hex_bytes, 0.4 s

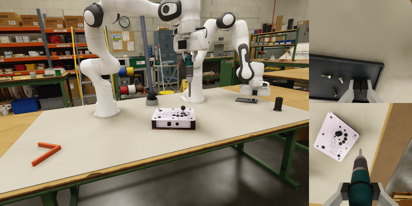R 159 42 811, 0 100 0, 48 -1 -88, 34. L 748 395 1282, 0 100 0, 90 0 -45, 2. Camera 1172, -2 29 96, 100 5 0

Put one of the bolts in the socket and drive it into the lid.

800800800800800800FFF7FA7FE75C800800800FFF
